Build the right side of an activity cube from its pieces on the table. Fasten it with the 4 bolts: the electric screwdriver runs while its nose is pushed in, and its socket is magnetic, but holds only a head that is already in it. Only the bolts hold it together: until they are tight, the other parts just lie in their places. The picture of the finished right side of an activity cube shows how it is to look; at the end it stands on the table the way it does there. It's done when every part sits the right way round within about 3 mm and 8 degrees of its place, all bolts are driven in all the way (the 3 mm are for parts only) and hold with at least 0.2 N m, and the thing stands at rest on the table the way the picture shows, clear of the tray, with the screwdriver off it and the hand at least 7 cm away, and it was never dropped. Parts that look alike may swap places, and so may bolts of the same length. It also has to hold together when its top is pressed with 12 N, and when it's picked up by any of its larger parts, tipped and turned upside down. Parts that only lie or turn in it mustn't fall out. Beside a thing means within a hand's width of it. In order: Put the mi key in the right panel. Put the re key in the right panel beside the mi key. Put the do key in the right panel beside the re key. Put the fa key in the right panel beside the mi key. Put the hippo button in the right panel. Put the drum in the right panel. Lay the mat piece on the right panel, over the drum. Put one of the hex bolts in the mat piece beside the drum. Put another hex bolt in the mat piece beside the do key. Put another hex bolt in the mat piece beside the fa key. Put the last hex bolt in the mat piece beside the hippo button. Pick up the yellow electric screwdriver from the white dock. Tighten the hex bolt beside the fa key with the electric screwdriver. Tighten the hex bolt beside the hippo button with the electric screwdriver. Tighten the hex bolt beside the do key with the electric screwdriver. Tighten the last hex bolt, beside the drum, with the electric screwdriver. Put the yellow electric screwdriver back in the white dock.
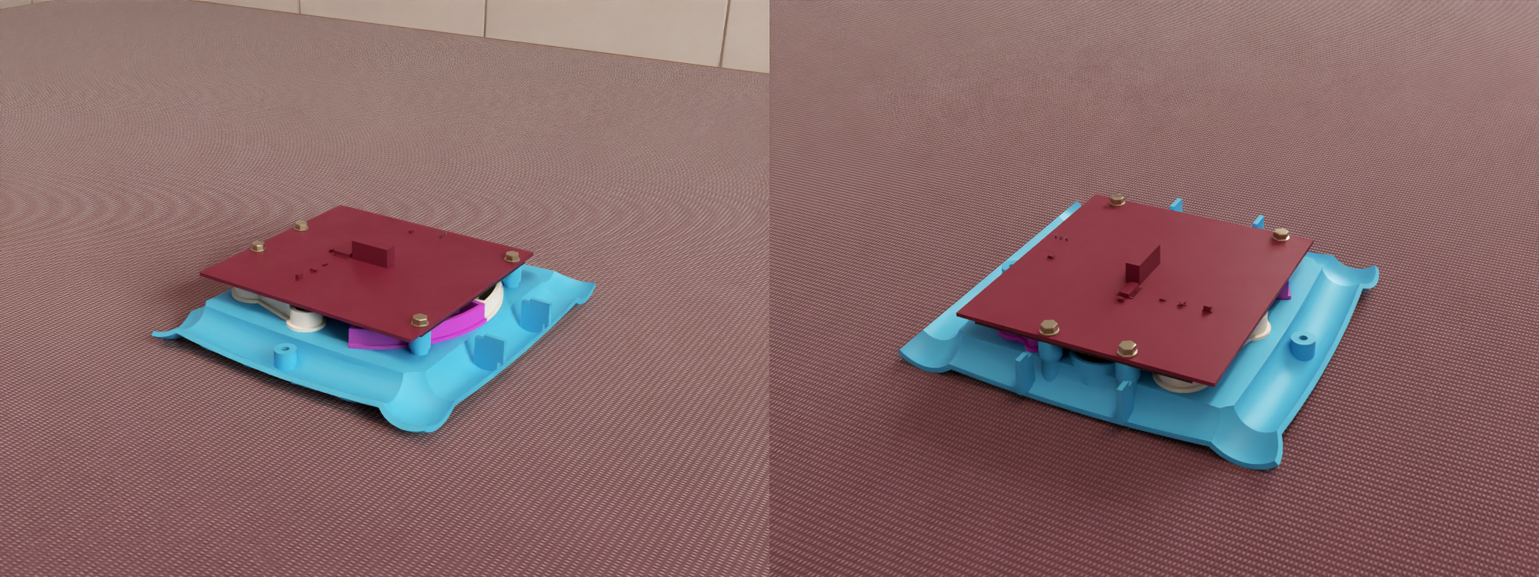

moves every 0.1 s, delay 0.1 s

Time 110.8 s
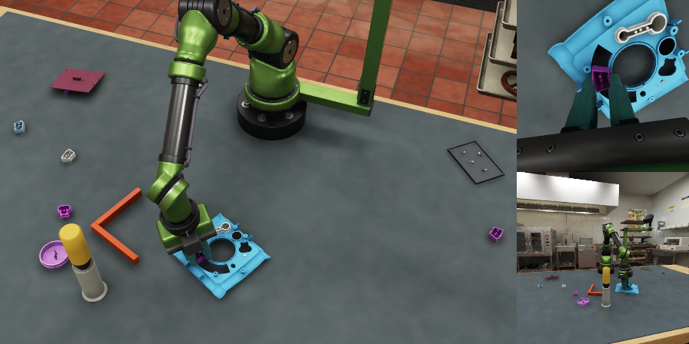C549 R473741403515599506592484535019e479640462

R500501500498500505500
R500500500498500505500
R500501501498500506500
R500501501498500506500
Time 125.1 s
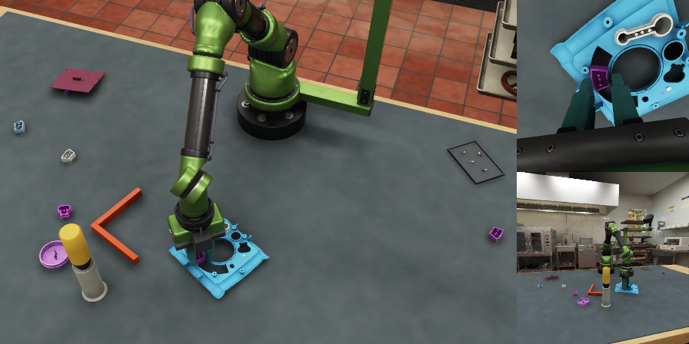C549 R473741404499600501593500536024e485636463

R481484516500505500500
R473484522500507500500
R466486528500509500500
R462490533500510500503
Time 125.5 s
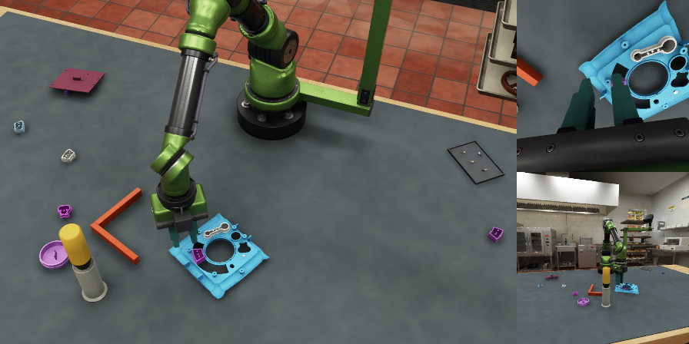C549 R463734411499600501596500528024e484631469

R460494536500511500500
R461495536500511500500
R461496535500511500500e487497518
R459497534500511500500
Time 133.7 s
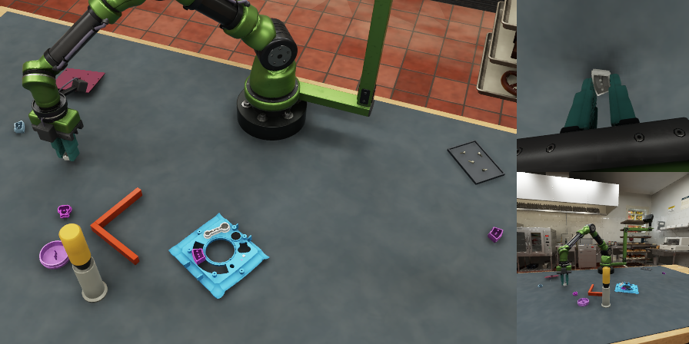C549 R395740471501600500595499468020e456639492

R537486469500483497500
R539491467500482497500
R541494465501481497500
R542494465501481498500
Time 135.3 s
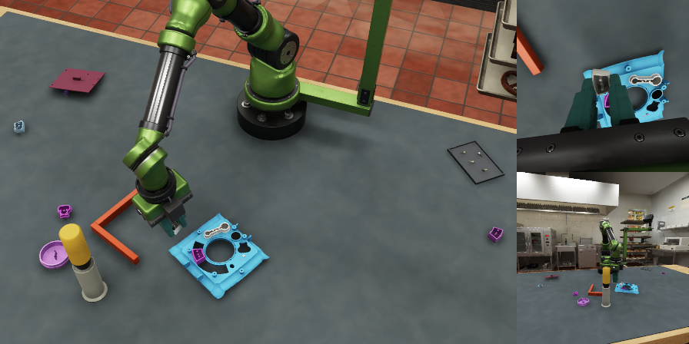C549 R463731413510599511572485568020e478634470

R530509474501487498500
R522511480501490499500
R513510488500494499500
R506508494
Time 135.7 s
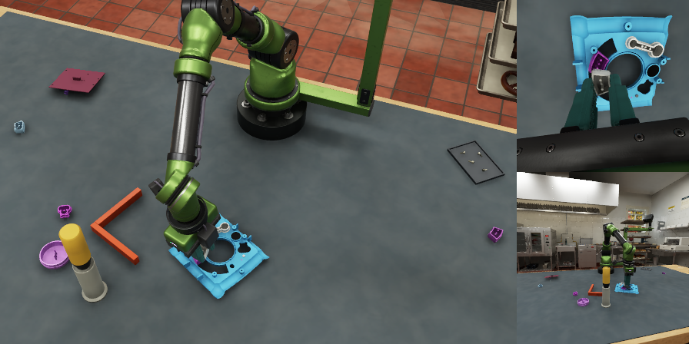C549 R476735402509599514556483581020e480640461

R502504497499499500500
hold
hold
hold
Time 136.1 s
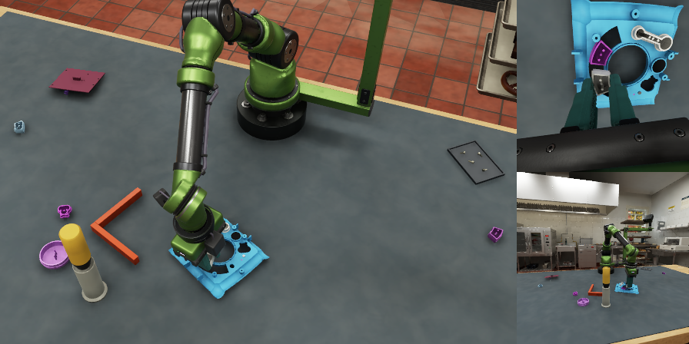C549 R478737400509599514554483583020e480642459

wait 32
R500501500
R500502501
R500504501
R499505500
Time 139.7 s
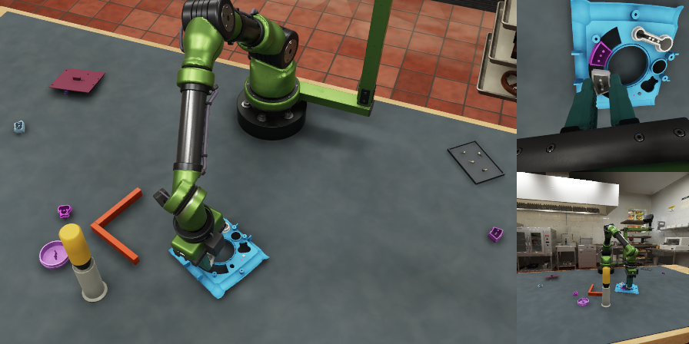C549 R477737400509599514554483583020e480642459

R499506499500500501500
R499505499499500501500
R499505499
R499505499
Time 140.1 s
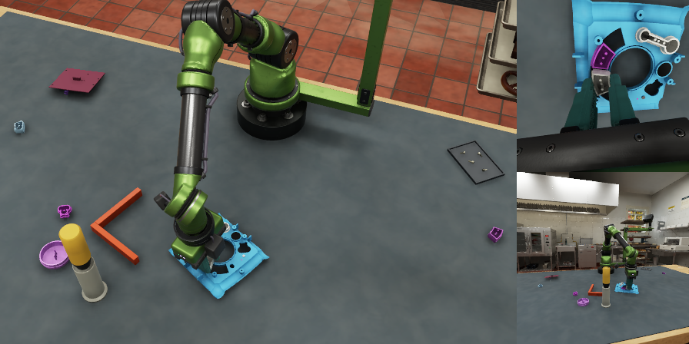C549 R477740400509599513554484583020e480643458

R499503499499500501500
R500501498498500502500
R500500499497500502500
R500501500495500503500
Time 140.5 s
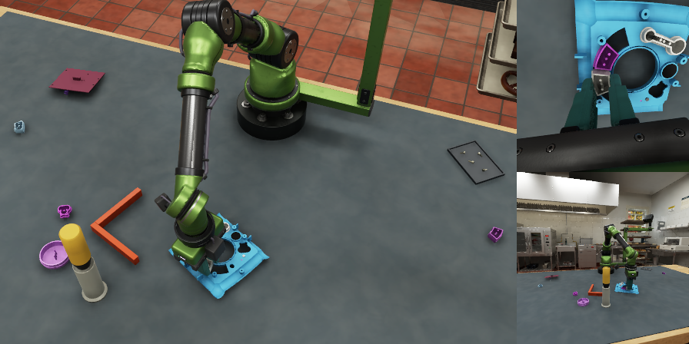C549 R477741399507599511554487583020e480643458

R500500501495500503500
R500500501495500503500
R500501500495500503500
R500501500496500503500
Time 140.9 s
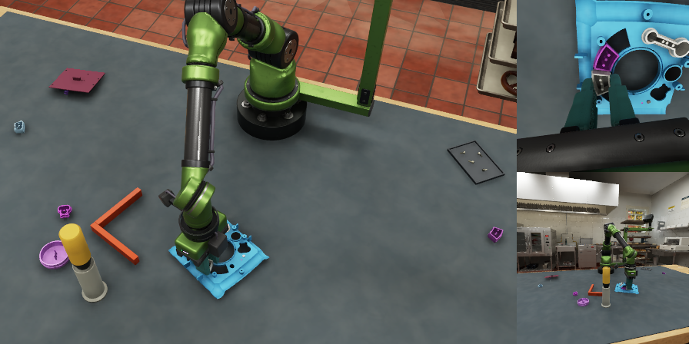C549 R477741399502600504555496584020e481640461

R500501500497500503500
R499502500497500502500
R499503501
R500502501
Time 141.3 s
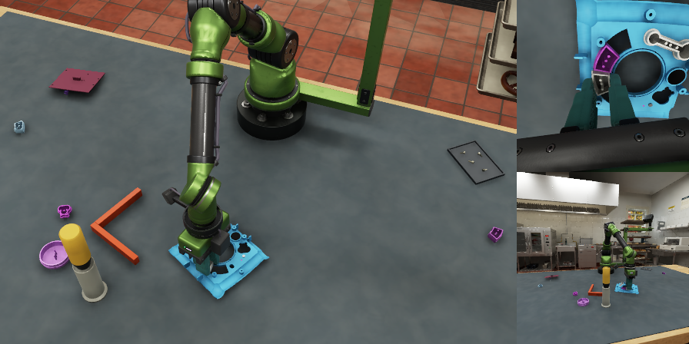C549 R477742399499600499555501584020e483638462

hold
hold
R500501500
hold
hold
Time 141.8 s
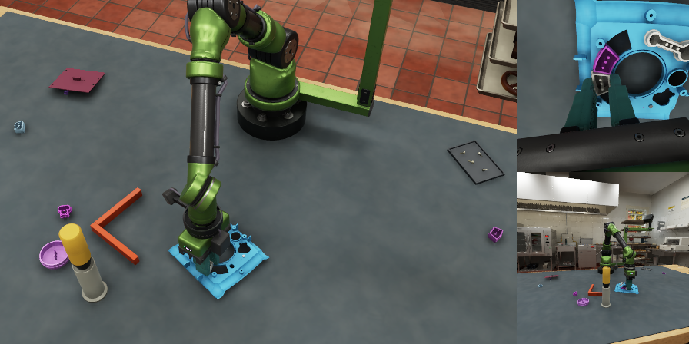C549 R477742400499600499555501584020e482638462

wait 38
R500500500500500500515
R500500500500500500504
hold
hold
hold
hold
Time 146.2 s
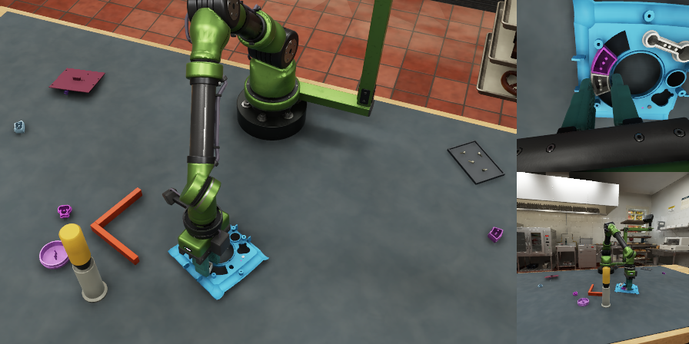C549 R477742400499600499555501584024e482638462

hold
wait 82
R500499500
R500495500
R499491501
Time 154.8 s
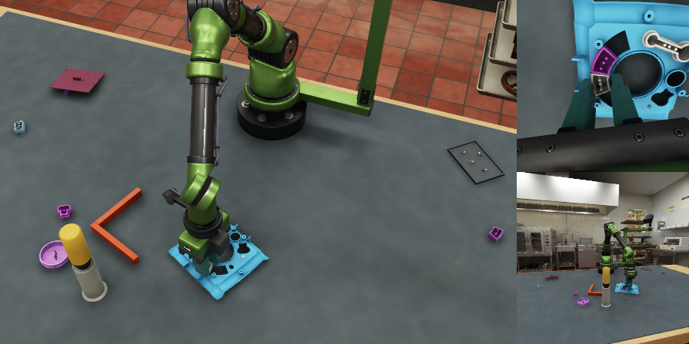C549 R477742400499600499555501584024e482638462

R493488506500501500500
R486486513500502500500
R476486522500504500500
R468488528500505500500
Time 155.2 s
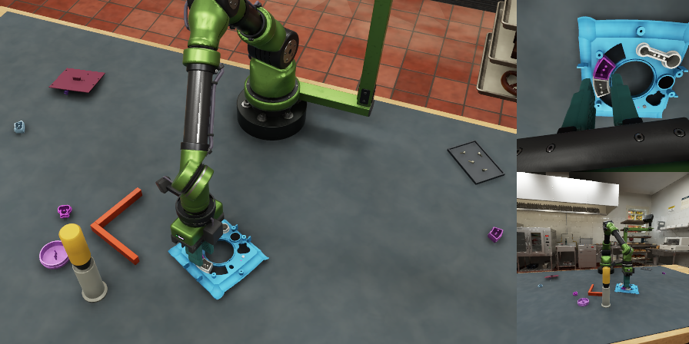C549 R473737403499600499556502583024e482635466

R463491531501506500500
R460492533501506500500
R459493535501506500500
R458495535500506500504
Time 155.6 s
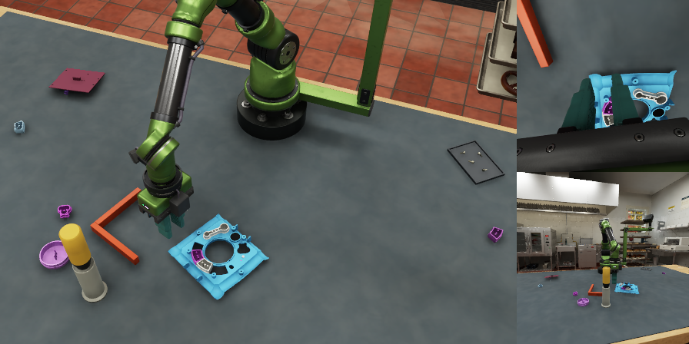C549 R456733417499600499564501577024e479630475

R459497534500507500500e487497520
R458498534501507500500
R457497534501506500500
R457496535500506500500
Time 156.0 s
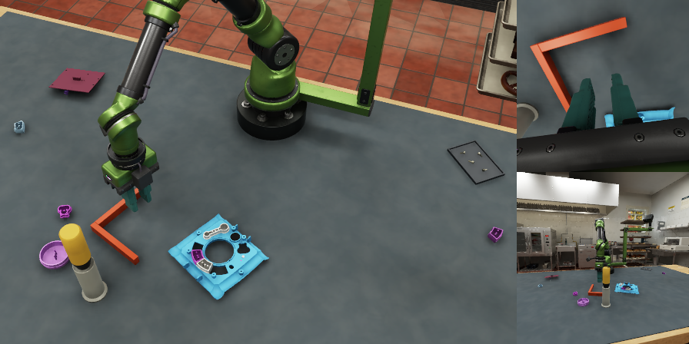C549 R438731432499600500571501571028e474628484

R458498536500506500500
R458500536500506500500
R457501535501507500500
R456501534501507500500
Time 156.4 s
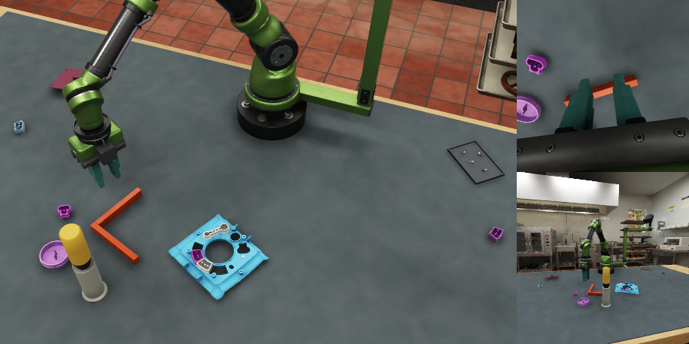C549 R420731447500600500577500564028e469629491

R457500533500506500500
R457500533500506500505
R457501533500506500500e484513502
R458501535500507500500e485514496
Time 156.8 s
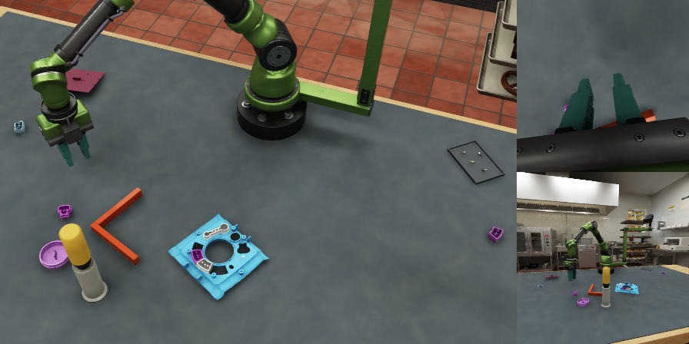C549 R401731462500600500583500556028e461634495

R459500534500506500500
R460500535500506500500e482518500
R460501535500507501500e481522497
R460501533500507501500
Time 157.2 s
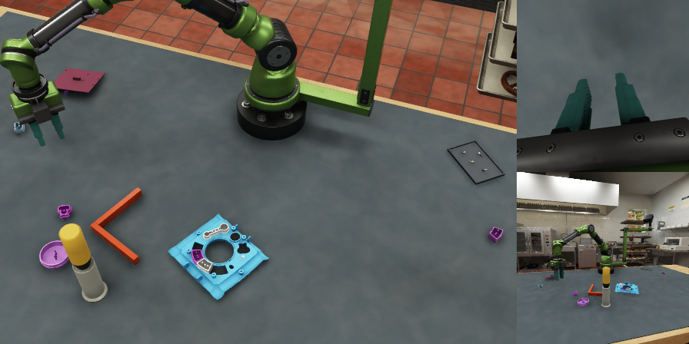C549 R384731477501600500588499548033e453641495

R459503535501506500500e476532503
R460504536501506500500e474539503
R463504531500505500500e475543505
R467503526500505501500
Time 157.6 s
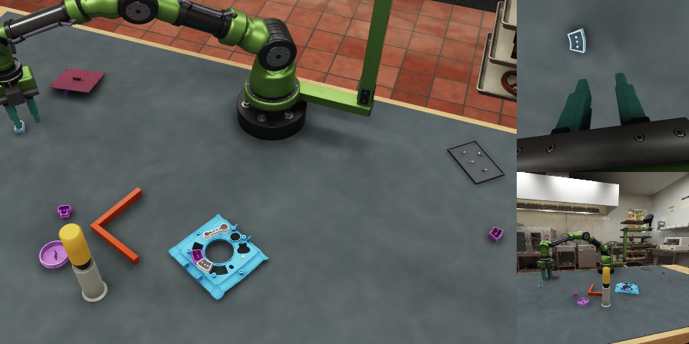C549 R367732491501600501592499540033e443655495

R476503517500503501500
R485502511500502501500
R492501505
hold
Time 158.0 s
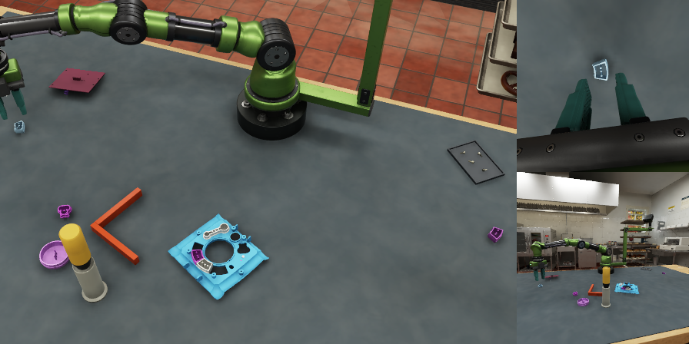C549 R358733498501600500593499536033e435671500

hold
R500499500
hold
hold
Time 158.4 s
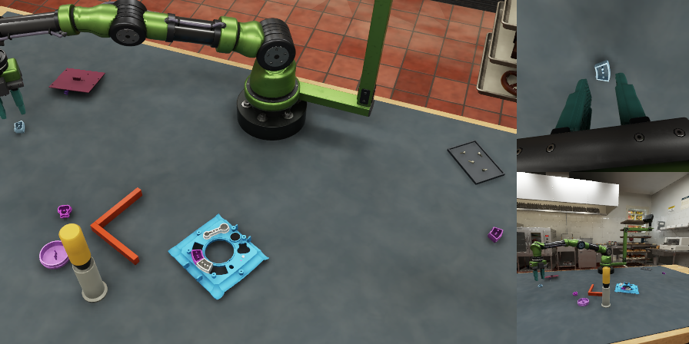C549 R358733498500600500593500536033e435672501

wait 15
R499502501
R498506502
R499509503
R500511503
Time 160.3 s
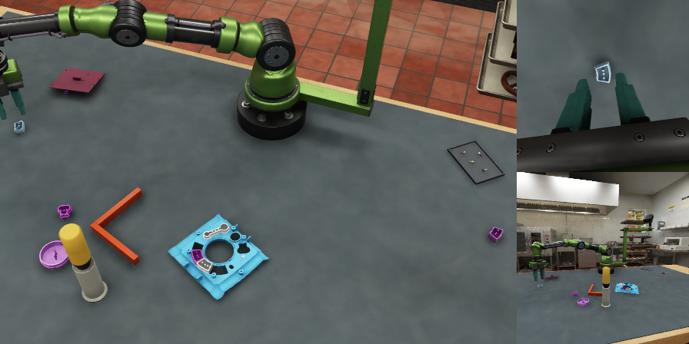C549 R357734499500600500593499536033e435673501

R499514503
R498517502e499507497
R499516502
R499512501
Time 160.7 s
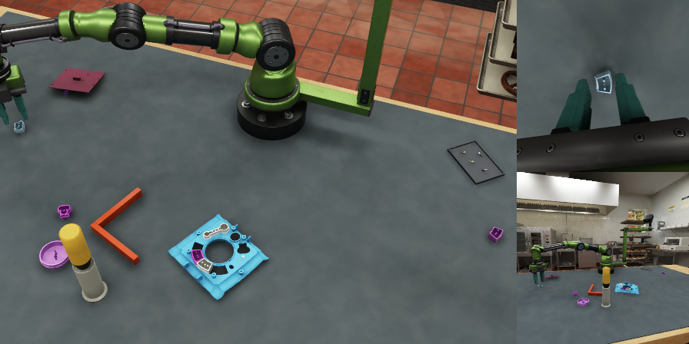C549 R357740500500600500593500536033e434676501

R500508502
R500505501
R500502500
hold
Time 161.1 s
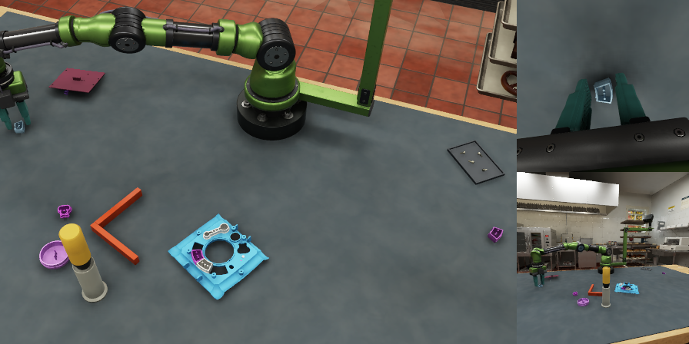C549 R357744500500600500593499536033e434677501

hold
R500500500500500501467
hold
hold
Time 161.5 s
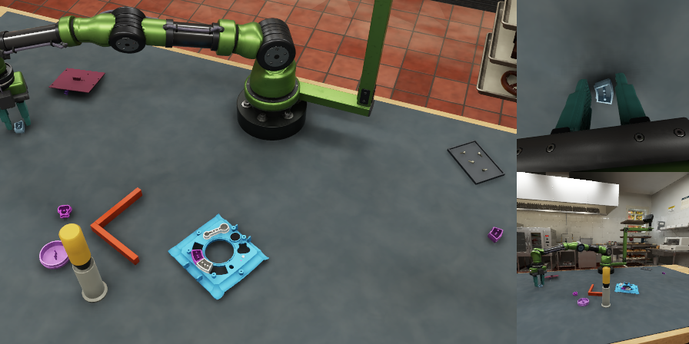C549 R357744500500600500593500536033e434676501

hold
hold
hold
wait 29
R500497499
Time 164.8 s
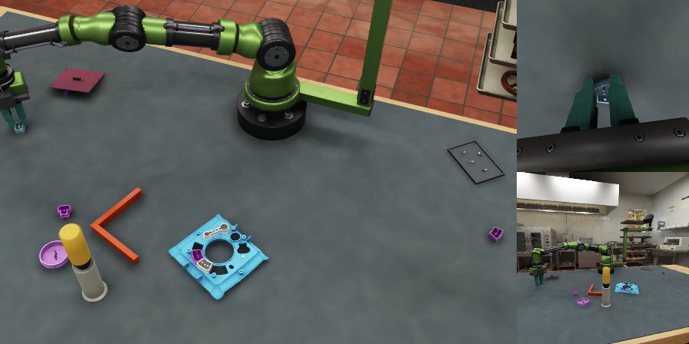C549 R357744500499600500593500536019e434676500

R501493498500501500500
R506488494500503500500
R513486489500505499500e510474485
R523486481500509499500
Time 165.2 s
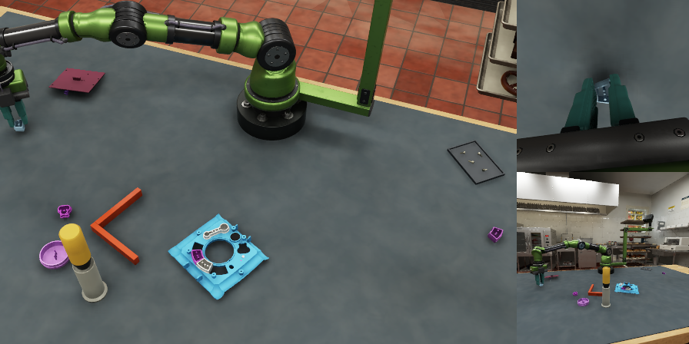C549 R359741499500600500594500533019e435673499

R530488475501512499500
R536489470501514498500
R540491469501516498500
R541493468501517498500
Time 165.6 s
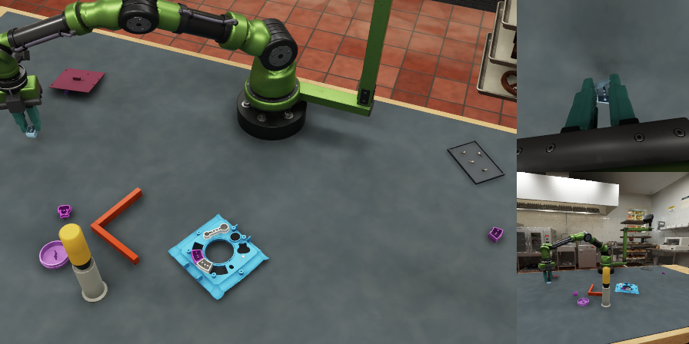C549 R372736488501600501599499515019e444657489

R542494467502516498500
R542494467502516499500e532478474
R543494466502516499500
R542495466502517499500
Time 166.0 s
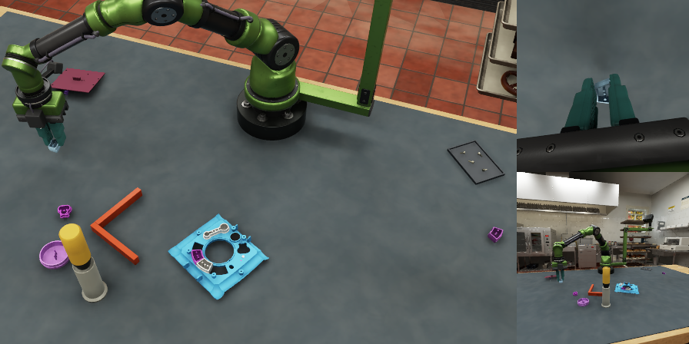C549 R390733474502600503600498490019e457644479

R541496467502517499500
R541496469502516499500
R541496470503516500500
R541496469503517500500
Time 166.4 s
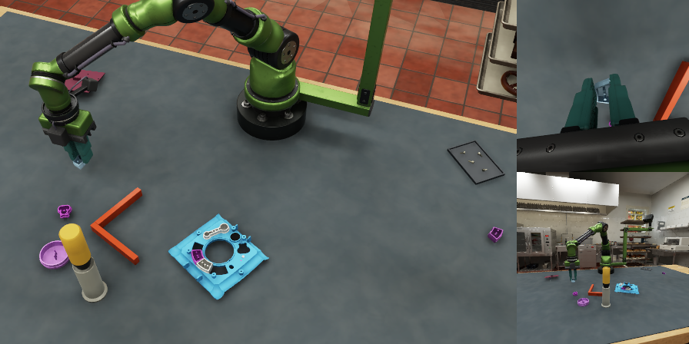C549 R408731460504600505594498466019e471638471

R540496468502517500500
R540497468502517501500e531496486
R541498468503516501500
R541500468503516501500
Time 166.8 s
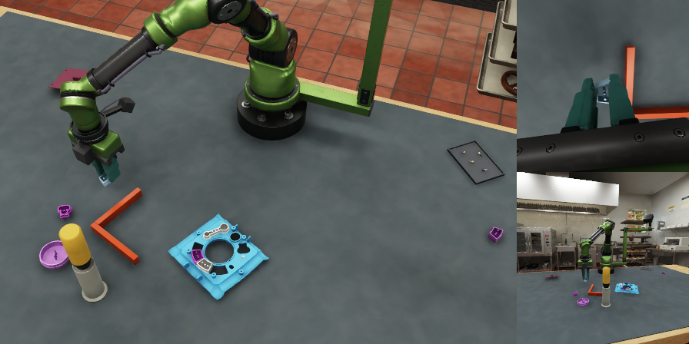C549 R425730446504600508583501444019e485634465

R541501468503517501500
R541501468502517502500
R541501467502516502500
R540501467502516502500
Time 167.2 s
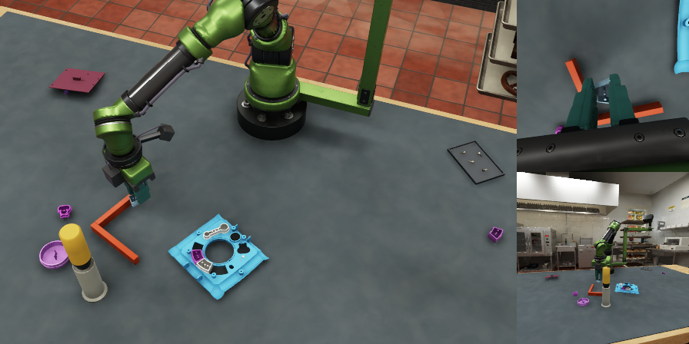C549 R443730432504599510567505426019e498634461

R539502467503517502500e529510486
R539502467503517503500
R540502467502516503500
R541502468502516504500
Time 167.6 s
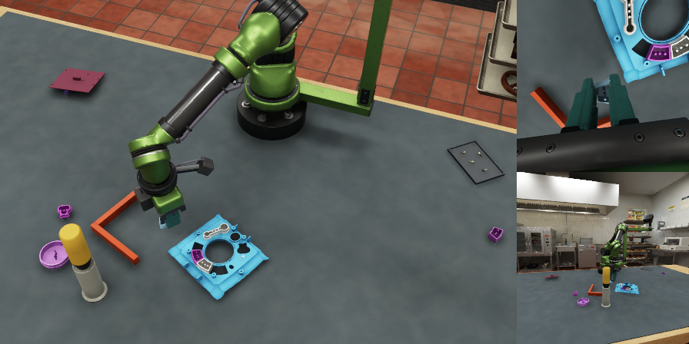C549 R460731418502599514546511412019e510637455

R540503468502516504500
R538505469501515504500
R534506472501514503500
R529508477501512503500
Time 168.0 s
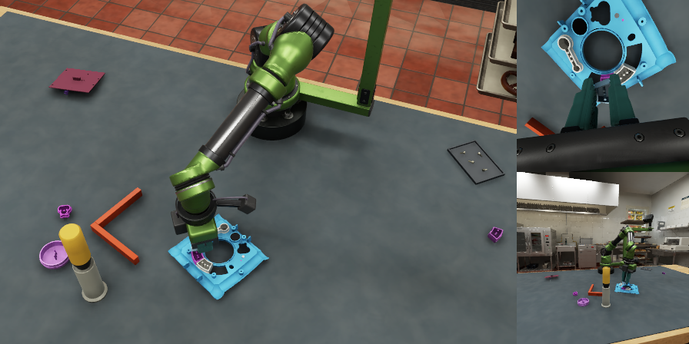C549 R477732405500599516524516404019e521643451

R522508483500509502500
R512508490500505501500
R505507496
hold
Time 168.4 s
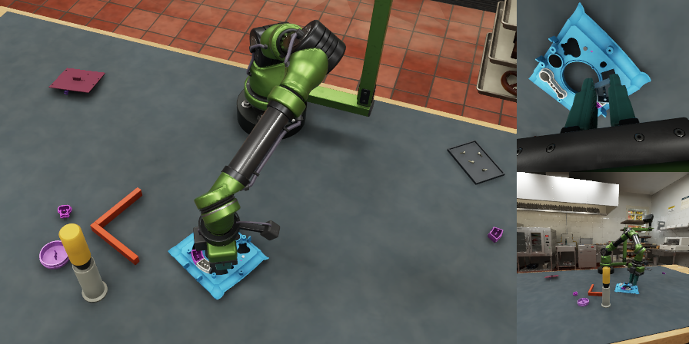C549 R485736398499598518513518402019e526649448

R500501500
Re503502499
hold
hold
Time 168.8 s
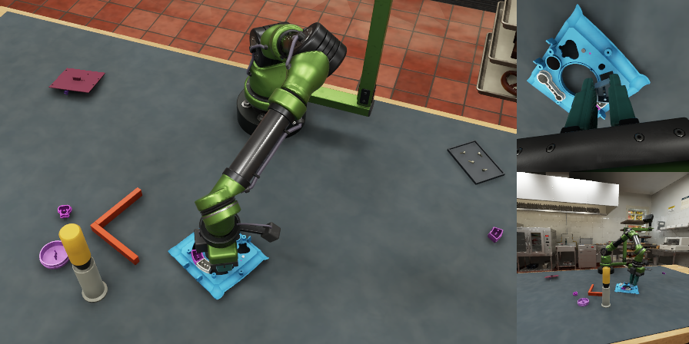C549 R485736398499598517513517402019e526650447

hold
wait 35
R501502500500501500500
R501504501
R501505501501502500500
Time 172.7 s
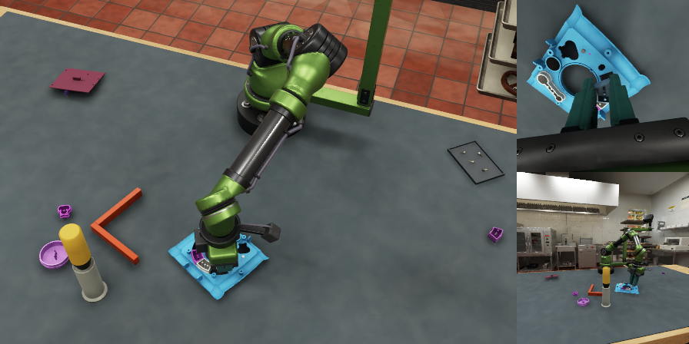C549 R485737398499598517512517402019e527650447

R500505500
R500505500
R500505500500501500500
R500506500
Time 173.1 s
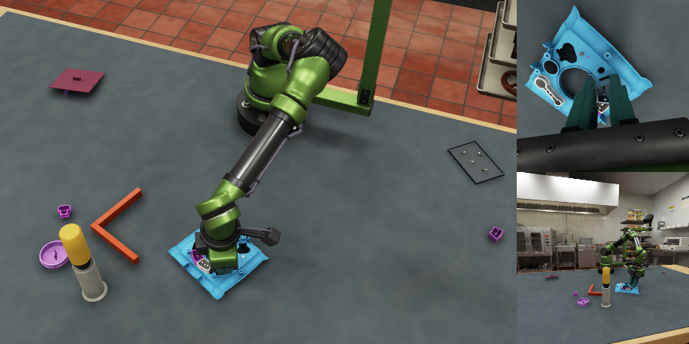C549 R485739399500598518511518402019e527651446

R500506500
R500504499
R500502499499500500500
R500501499497500500500
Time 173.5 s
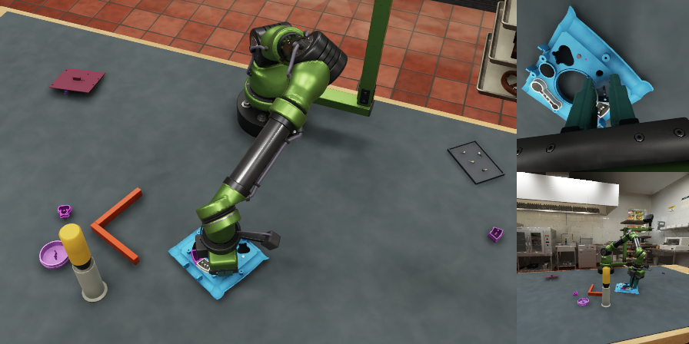C549 R485741398500598518510518402019e527653446

R500501500496500500500
R500501500495500500500
R500502500495500500500
R500502500495500500500
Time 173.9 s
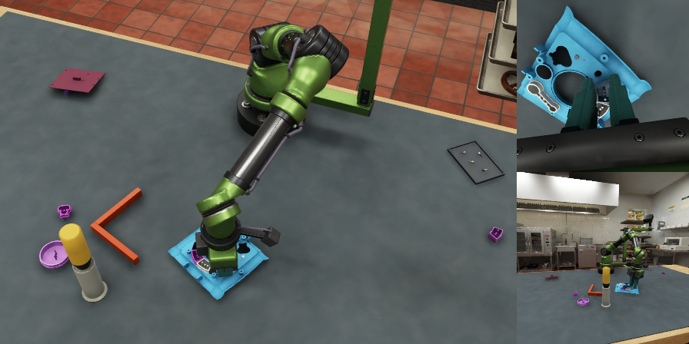C549 R485741398500599512510512401019e527651447

R500503500495500500500
R500503500494500500500
R500504500494500500500
R500505500496500499500
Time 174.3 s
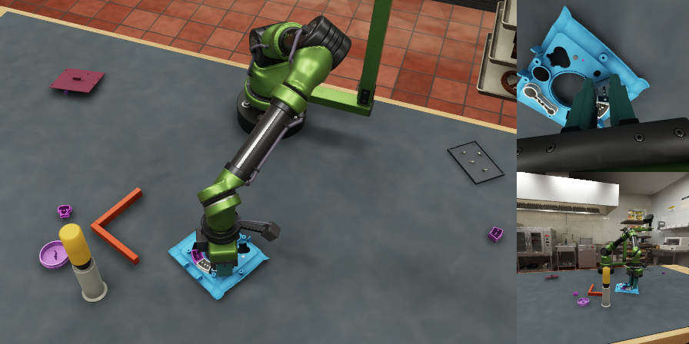C549 R485741398500600504510504401019e528648449

R500503500
R500502501499500500500
R500503501
hold
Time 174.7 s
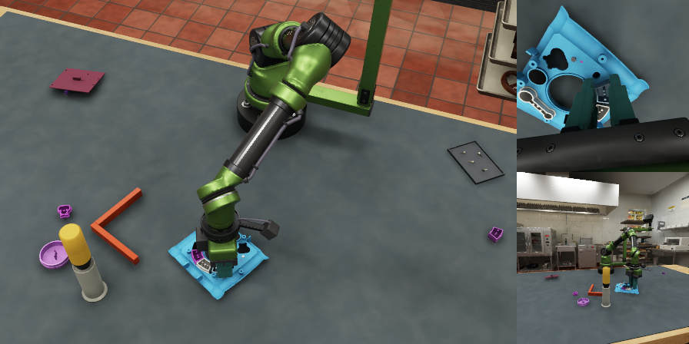C549 R485742398500600500510500400019e528647450

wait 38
R500503501501500500515
R500503501501500500505
hold
hold
hold
hold
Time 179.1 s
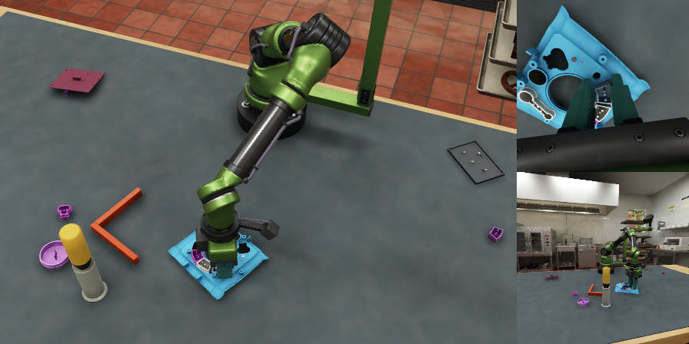C549 R485743398500600501510501400024e528647450

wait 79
R500500500
R500496500
R504491500500499500500
R512486501500498500500
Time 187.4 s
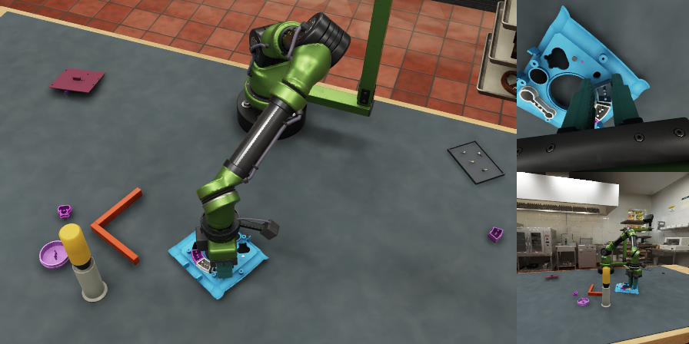C549 R485742398500600501510501400024e528647450

R522484503500497500500
R532484505500496500500
R541486506500494500500
R548488508500493500500e515483525
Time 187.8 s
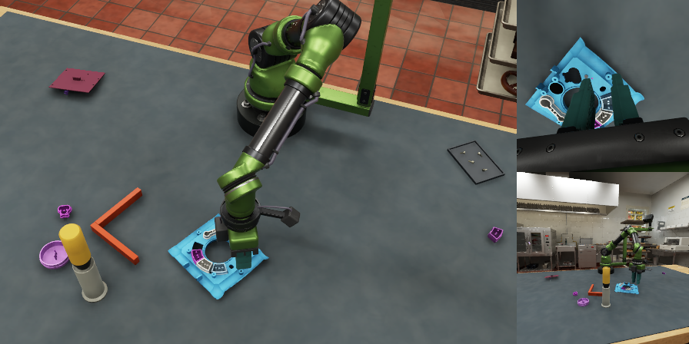C549 R496735400500600501515501401024e532642456

R552491509500493500500e506480525
R553494507500492500500e500482522
R551496506500492500503e497486517
R549498507500493500500e496489513
